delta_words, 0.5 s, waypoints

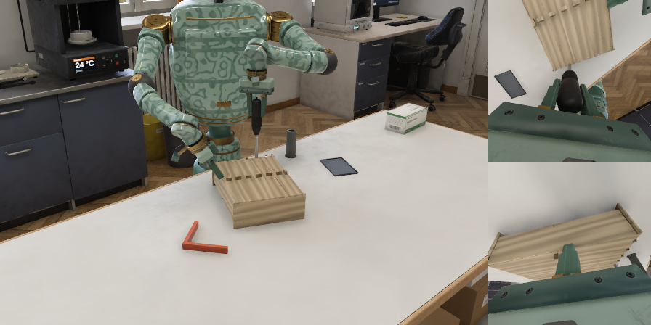R -84 734 1532, 49 86 13, -26 1 97, 0. L 41 573 1693, 0 100 0, -95 0 30, 35. Base. Camera 834, 0 41 91, 100 0 0

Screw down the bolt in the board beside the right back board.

R down 4 away 1 tipaway 0 open 1 L down 4 tipaway 0 close 35
